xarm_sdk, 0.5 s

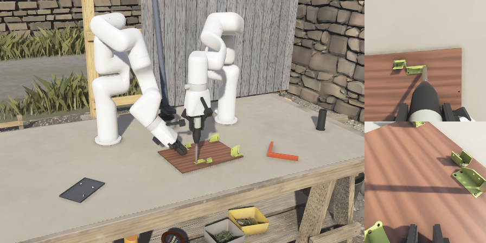R 361 -86 36, 36 61 -70, 86 -51 0, 16. L 464 -63 184, 0 0 -100, 0 -100 0, 34. Camera 1772 -748 765, -84 40 -36, 43 91 1
right.set_servo_cartesian([360.8, -85.9, 35.8, -179.8, -45.4, 59.3])
right.set_gripper_position(150)
left.set_servo_cartesian([464.3, -62.8, 184.5, 179.9, -0.3, 0.0])
left.set_gripper_position(327)

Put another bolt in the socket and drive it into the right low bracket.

right.set_servo_cartesian([358.9, -87.0, 30.8, -179.5, -45.1, 59.1])
right.set_gripper_position(153)
left.set_servo_cartesian([463.2, -62.3, 178.9, 180.0, -0.2, 0.0])
left.set_gripper_position(190)
